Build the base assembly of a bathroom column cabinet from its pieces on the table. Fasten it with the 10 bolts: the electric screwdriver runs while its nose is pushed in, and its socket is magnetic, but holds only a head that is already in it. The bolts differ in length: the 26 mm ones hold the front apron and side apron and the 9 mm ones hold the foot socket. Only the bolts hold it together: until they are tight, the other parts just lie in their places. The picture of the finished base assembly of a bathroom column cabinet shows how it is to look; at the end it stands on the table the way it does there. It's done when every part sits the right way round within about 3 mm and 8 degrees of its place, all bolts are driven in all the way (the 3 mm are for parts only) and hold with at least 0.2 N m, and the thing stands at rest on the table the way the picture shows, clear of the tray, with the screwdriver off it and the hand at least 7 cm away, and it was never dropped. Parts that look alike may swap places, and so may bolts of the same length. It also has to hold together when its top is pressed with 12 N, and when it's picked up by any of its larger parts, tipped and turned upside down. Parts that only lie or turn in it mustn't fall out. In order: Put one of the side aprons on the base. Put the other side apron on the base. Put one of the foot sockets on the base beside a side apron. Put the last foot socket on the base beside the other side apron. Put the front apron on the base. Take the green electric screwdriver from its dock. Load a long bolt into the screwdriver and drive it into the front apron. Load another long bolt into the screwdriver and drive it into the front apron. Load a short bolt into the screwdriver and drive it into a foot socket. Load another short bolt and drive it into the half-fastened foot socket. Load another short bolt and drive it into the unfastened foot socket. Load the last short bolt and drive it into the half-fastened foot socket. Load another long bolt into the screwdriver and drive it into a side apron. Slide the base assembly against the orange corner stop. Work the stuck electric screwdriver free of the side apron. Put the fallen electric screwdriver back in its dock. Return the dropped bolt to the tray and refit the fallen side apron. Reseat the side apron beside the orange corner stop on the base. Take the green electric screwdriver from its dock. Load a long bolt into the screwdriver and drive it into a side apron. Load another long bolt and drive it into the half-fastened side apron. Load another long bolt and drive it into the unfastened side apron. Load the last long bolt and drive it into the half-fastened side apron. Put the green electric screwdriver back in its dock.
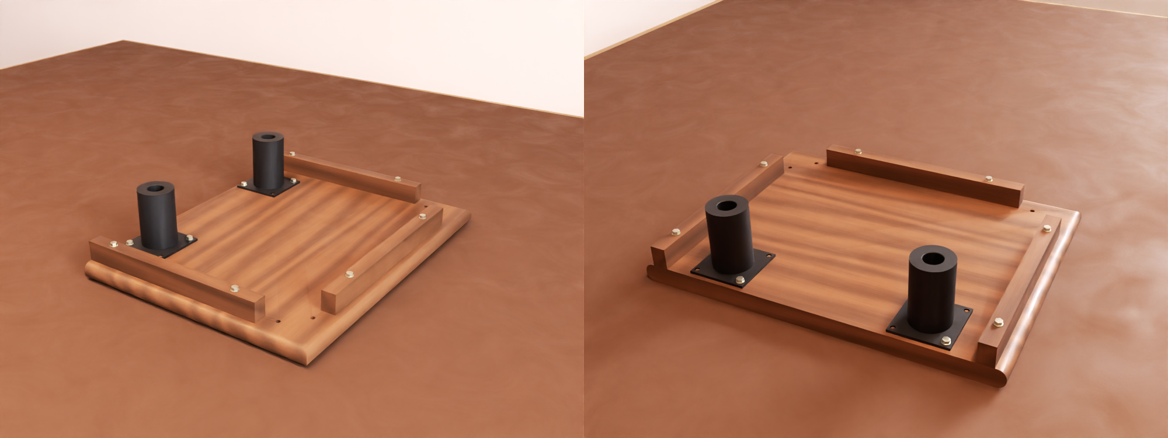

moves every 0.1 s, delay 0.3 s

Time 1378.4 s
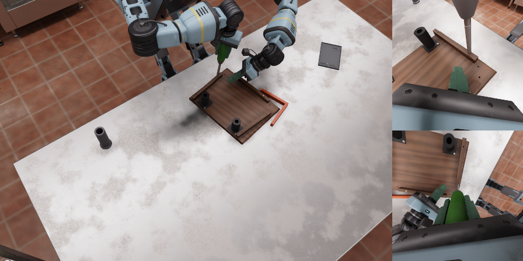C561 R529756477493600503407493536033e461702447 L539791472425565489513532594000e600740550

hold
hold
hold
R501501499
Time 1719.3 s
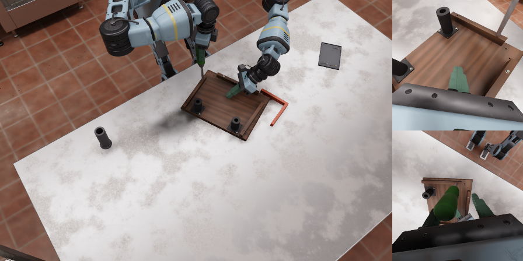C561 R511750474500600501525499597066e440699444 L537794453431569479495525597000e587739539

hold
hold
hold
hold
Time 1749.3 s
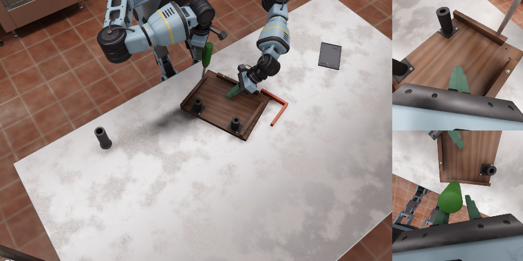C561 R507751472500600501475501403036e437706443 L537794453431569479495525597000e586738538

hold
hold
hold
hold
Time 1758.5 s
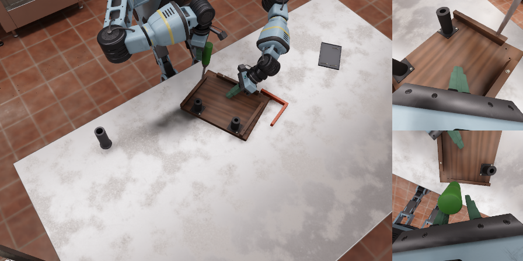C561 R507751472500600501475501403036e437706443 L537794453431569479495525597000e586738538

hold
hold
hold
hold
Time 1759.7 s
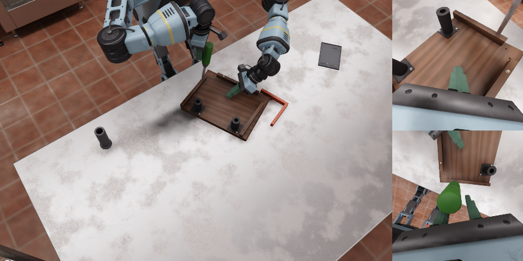C561 R507751472500600501475501403036e437706443 L537794453431569479495525597000e586738538

R501501499500500500530
hold
hold
hold
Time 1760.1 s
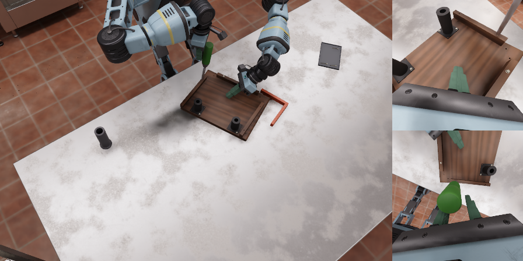C561 R507751472500600501475501403036e437706443 L537794453431569479495525597000e586738538

hold
R505501498
R511502497
R514503497
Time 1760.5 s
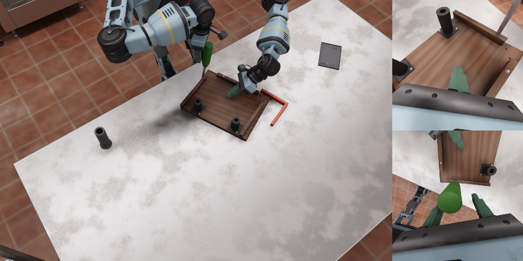C561 R507751473500600501475501403066e437706443 L537794453431569479495525597000e586738538

R513502498500501501500
R509501498500516501500
R504501498501533500500
R501500498501542499500
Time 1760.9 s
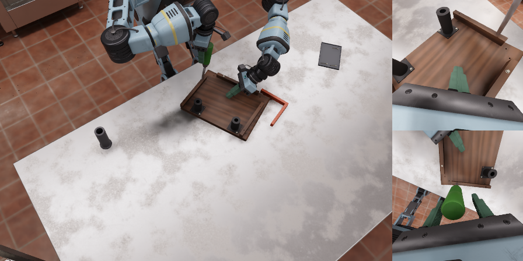C561 R512751472500600501475501403066e442707443 L537794453431569479495525597000e586738538

R501500499500544500500e499494500
R501500499500544500500
R501501498500544500500
R501501498500544500500
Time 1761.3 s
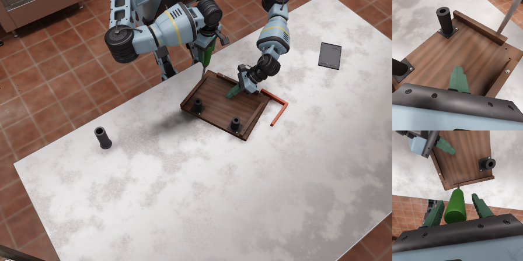C561 R513751472500600501431501427066e442705444 L537794453431569479495525597000e587738538

R501501499500544500500
R501501499500544500500e499494500
R500501499501544500500
R500501498501544500500
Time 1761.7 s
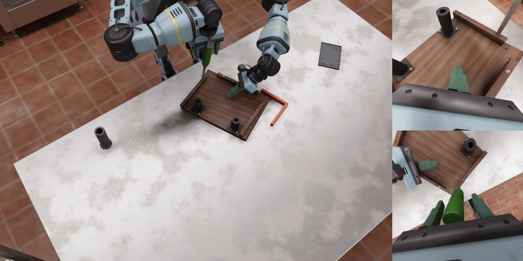C561 R513751472499600501401500487066e442705444 L537794453431569479495525597000e587738538

R501501498500544500500
R501502499500544500500
R501501499500544500500e499494501
R501501498500544500500 Le496504500
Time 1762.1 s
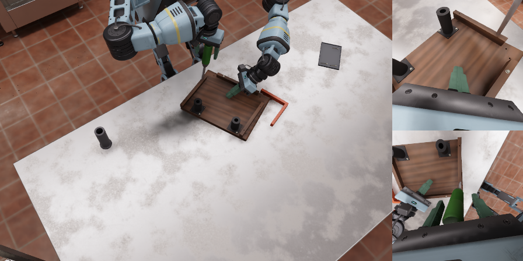C561 R513751472500600501414499552066e442703444 L537794453431569479495525597000e587739539

R501502498500544500500e500496500
R501503499501544500500
R502498498500544500500
R501500499500544500500
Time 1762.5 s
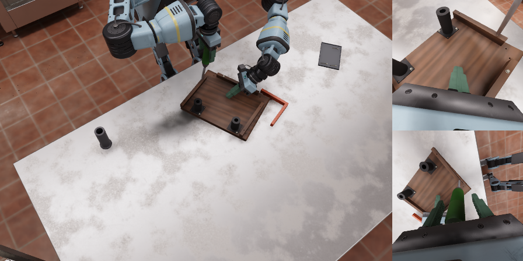C561 R513752472499600501466499594066e442702444 L537794453431569479495525597000e587739539

R501501499500544500500e499494501
R500501498500544500500 Le495503500
R500501498500543500500e499495501
R500502499501529500500 Le499507500
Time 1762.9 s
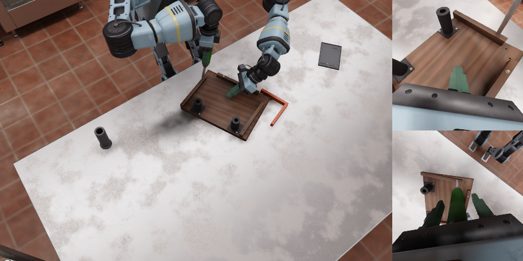C561 R513751473499600500533500594066e442700444 L537794453431569479495525597000e587738538

R501500497500511500500e499496500
hold
R502498498
hold
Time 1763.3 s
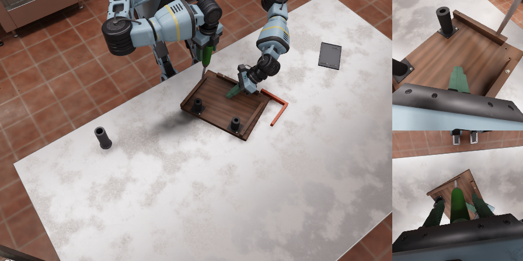C561 R513752473499600501575500566066e442699444 L537794453431569479495525597000e587739539

hold
hold
hold
hold
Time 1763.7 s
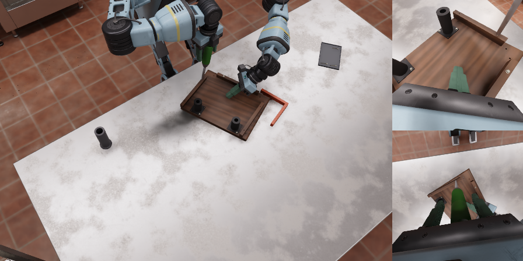C561 R513751472499600500575500566066e442698444 L537794453431569479495525597000e587739538

hold
hold
hold
hold
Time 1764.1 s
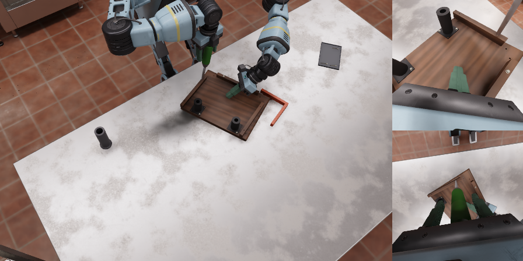C561 R513751472499600500575500566066e442698444 L537794453431569479495525597000e587739538

hold
hold
hold
hold
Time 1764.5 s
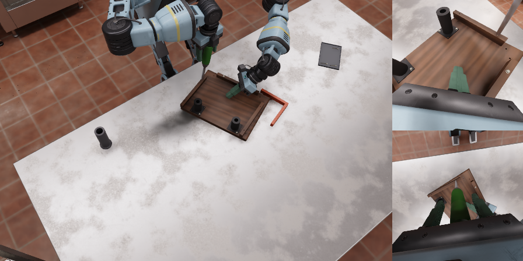C561 R513751472499600500575500566066e442698444 L537794453431569479495525597000e587739538

hold
hold
hold
hold
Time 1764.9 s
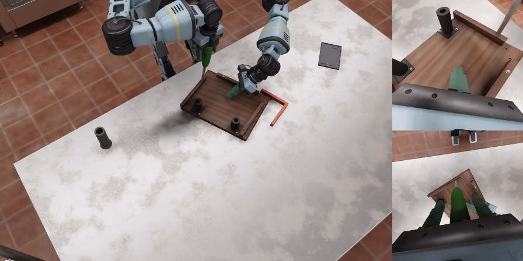C561 R513751472499600500575500566066e442698444 L537794453431569479495525597000e587739538

hold
hold
hold
hold
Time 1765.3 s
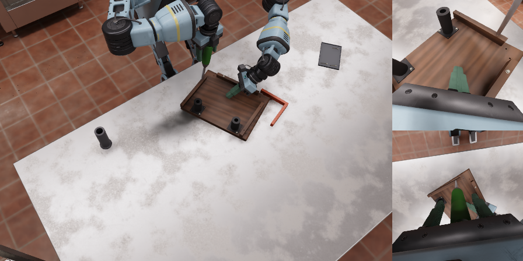C561 R513751472499600500575500566066e442698444 L537794453431569479495525597000e587739538

hold
hold
hold
hold
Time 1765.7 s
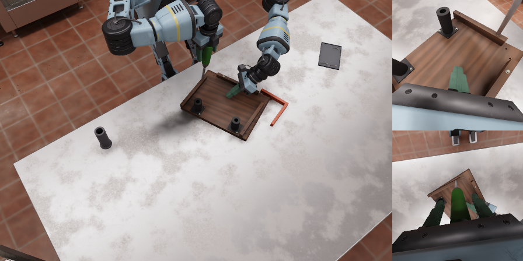C561 R513751472499600500575500566066e442698444 L537794453431569479495525597000e587739538

hold
hold
hold
hold
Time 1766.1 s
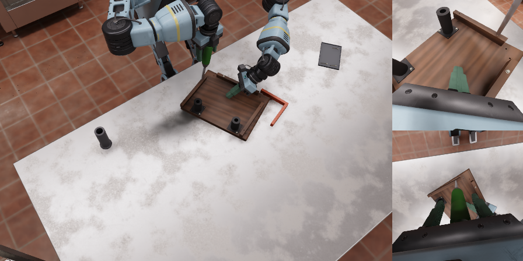C561 R513751472499600500575500566066e442698444 L537794453431569479495525597000e587739538

hold
hold
hold
hold
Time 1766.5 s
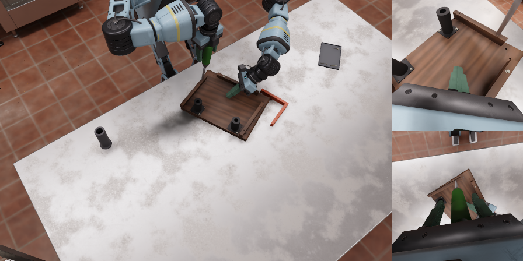C561 R513751472499600500575500566066e442698444 L537794453431569479495525597000e587739538

hold
hold
hold
hold
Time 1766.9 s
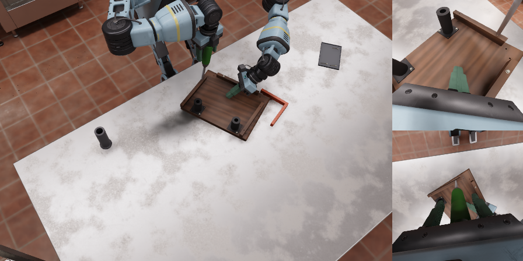C561 R513751472499600500575500566066e442698444 L537794453431569479495525597000e587739538

hold
hold
hold
hold
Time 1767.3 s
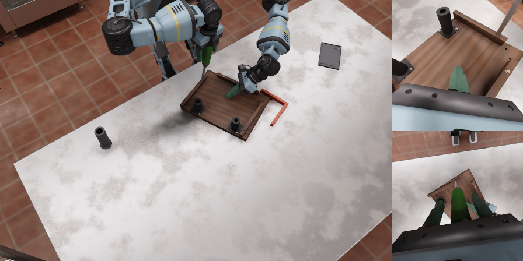C561 R513751472499600500575500566066e442698444 L537794453431569479495525597000e587739538

hold
hold
hold
hold
